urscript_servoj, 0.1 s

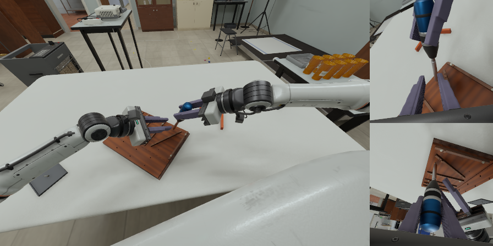R joints 83 73 -95 134 -126 31 -150, 464 -124 159, 58 60 -55, -74 67 -4, 37. L joints 58 34 -73 107 65 -43 154, 484 -67 86, 29 -75 -60, -94 -9 -34, 29. Torso joints 290. Base. Head -20 50. Camera 142 -27 495, 60 -22 -77, -34 -94 0
servoj([1.4546, 1.2773, -1.6565, 2.3470, -2.1949, 0.5369, -2.6264]) # right
rq_move(181) # right
servoj([1.0132, 0.5879, -1.2669, 1.8728, 1.1361, -0.7470, 2.6902]) # left
rq_move(198) # left
set_torso([0.290])
set_base([0.000, 0.000, 0.0000])
set_head([-0.3480, 0.8743])

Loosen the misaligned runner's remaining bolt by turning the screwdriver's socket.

servoj([1.5066, 1.3024, -1.6470, 2.3560, -2.0933, 0.5915, -2.6678]) # right
rq_move(200) # right
servoj([1.1069, 0.5412, -1.3260, 1.8445, 1.1520, -0.8327, 2.6158]) # left
rq_move(210) # left
set_torso([0.291])
set_base([0.000, 0.000, -0.0001])
